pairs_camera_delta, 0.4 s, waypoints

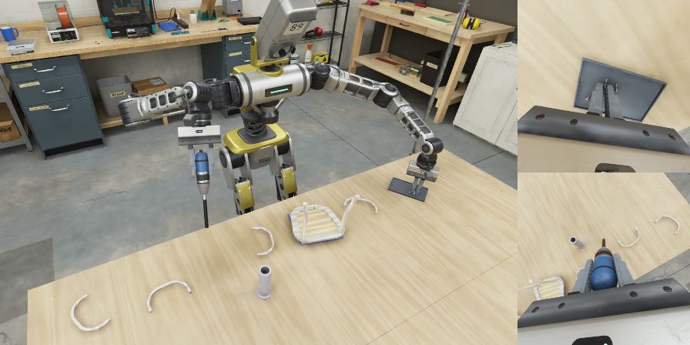R -152 -3 913, 6 99 8, -99 7 -13, 35. L 654 72 1405, -3 82 57, -89 -29 36, 6. Base. Camera 907, 2 -80 -60

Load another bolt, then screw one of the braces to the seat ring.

R: position x=+0 y=-1 z=+0 rotation rx=-0.1 ry=+0.0 rz=+0.0 grip=-10 | L: position x=+1 y=+2 z=-3 rotation rx=-0.1 ry=+0.0 rz=+0.0 grip=-1 | base forward=+0 left=+0 turn_left=+0.0
